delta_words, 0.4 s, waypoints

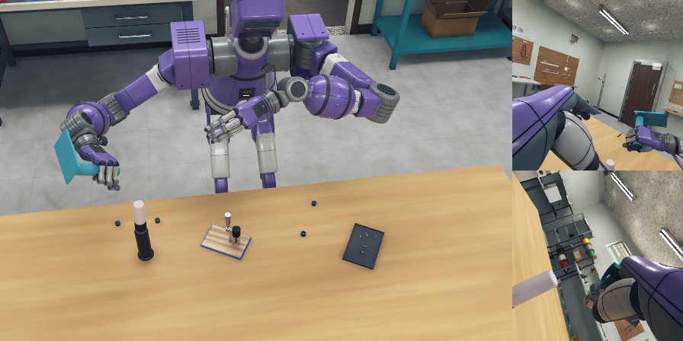R -362 1082 943, 7 64 -77, 75 -54 -38, 0, tips 35 65 102, 20 41 65, 5 40 65, -10 37 58. L -78 940 1068, -85 53 0, 25 39 89, 96, tips 15 12 123, 21 -106 124, 4 -106 125, -13 -107 122. Base. Camera 1362, 2 72 69, 100 -3 0

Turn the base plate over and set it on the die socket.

R right 33 up 13 away 16 tipnear 4 ccw 11 tipleft 23t500500500i502506494m500508493r499504496 L right 1 away 1 ccw 1 tipright 1 B500501500
